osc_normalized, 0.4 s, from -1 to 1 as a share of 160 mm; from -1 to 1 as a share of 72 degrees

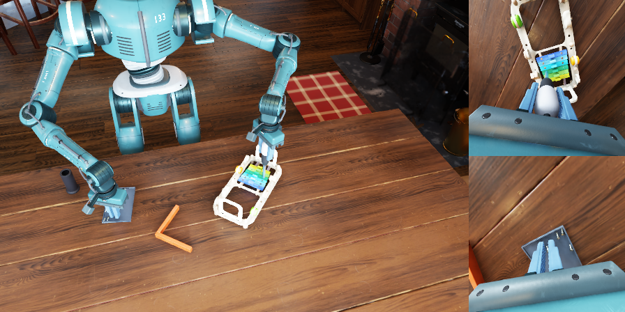R 511 -199 26, 0 0 -100, -44 -90 0, 8. L 489 334 167, 0 1 -100, -95 -31 0, 34. Base. Camera 1309 -23 1074, -66 20 -72, 26 96 2

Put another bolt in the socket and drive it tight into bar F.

[-0.014, 0.012, -0.054, 0.000, 0.000, 0.000, 0.84, 0.000, 0.000, 0.000, 0.000, 0.000, 0.000, 1.00, 0.000, 0.000, 0.000]
